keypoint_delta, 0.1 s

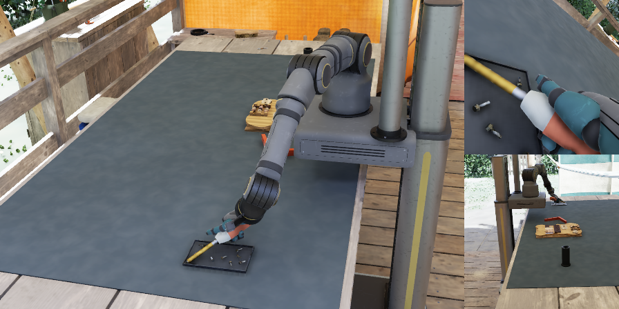R -26 823 1125, 1 100 -5, -51 5 86, 0, tips 57 79 65, 17 26 69, 4 21 57. Base. Camera 831, -2 46 89, 100 4 0

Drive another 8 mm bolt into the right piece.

R495499508512496476514500476t497501502i500499493m501504494 B500500500
